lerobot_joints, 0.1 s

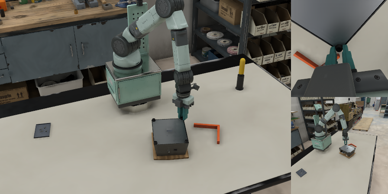R joints -34 42 -11 124 28 17 59, 354 133 105, 0 1 -100, -87 -49 0, 17. Camera 1723 -533 1198, -79 28 -54, 35 94 -3
{"j1.pos": -34.2, "j2.pos": 41.7, "j3.pos": -11.3, "j4.pos": 123.9, "j5.pos": 28.1, "j6.pos": 16.6, "j7.pos": 58.7, "grip.pos": 18}

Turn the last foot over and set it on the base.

{"j1.pos": -33.9, "j2.pos": 42.0, "j3.pos": -10.9, "j4.pos": 123.8, "j5.pos": 28.2, "j6.pos": 16.2, "j7.pos": 58.5, "grip.pos": 13}
